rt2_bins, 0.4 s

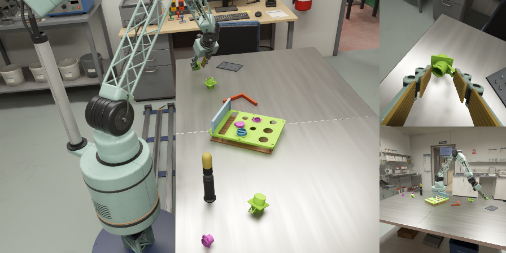R 927 165 833, 33 51 -80, 84 -54 0, 56. Base. Camera -683 -901 1708, 66 49 -57, 54 -84 -9

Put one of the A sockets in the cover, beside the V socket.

0 112 98 150 116 122 148 185 128 128 128
